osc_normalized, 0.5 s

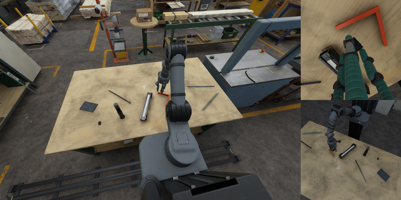R 614 -58 107, 3 8 -100, -20 -98 -9, 39. Base. Camera 10 156 867, 55 -10 -83, -18 -98 0

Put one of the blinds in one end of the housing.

[0.175, 0.641, -0.024, 0.076, -0.002, -0.259, 0.40, 0.000, 0.000, 0.000]
